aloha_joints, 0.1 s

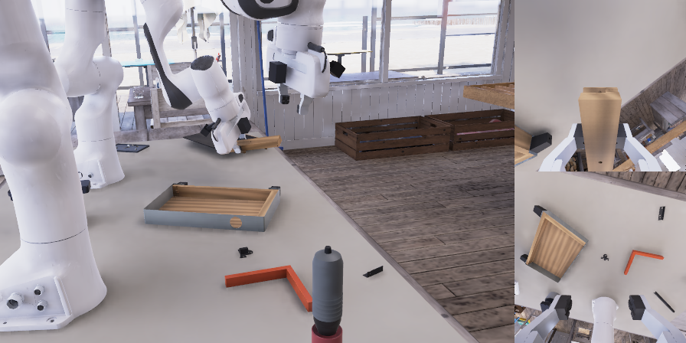R joints 6 -9 3 131 8 62 -7, 529 -267 319, -7 11 -99, 20 -97 -12, 65. L joints 41 9 -22 147 -64 16 45, 495 195 120, 37 20 -91, 51 78 38, 30. Camera 260 -1189 486, 19 93 -31, 98 -21 -4
[0.722, 0.158, -0.387, 2.567, -1.115, 0.286, 0.789, 0.38, 0.099, -0.162, 0.054, 2.280, 0.144, 1.081, -0.124, 0.81]

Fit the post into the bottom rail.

[0.774, 0.140, -0.372, 2.534, -1.324, 0.314, 0.785, 0.00, 0.137, -0.064, 0.045, 2.203, 0.267, 1.155, -0.366, 0.74]
